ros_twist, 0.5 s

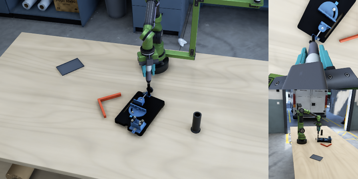R 289 33 194, 4 2 -100, 44 -90 0, 34. Camera 1487 334 1287, -68 -22 -70, -26 97 -5

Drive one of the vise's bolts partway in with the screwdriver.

twist: {linear: {x: 0.000, y: -0.015, z: 0.062}, angular: {x: 0.00, y: 0.00, z: -0.05}}
gripper: {position: 0.000}
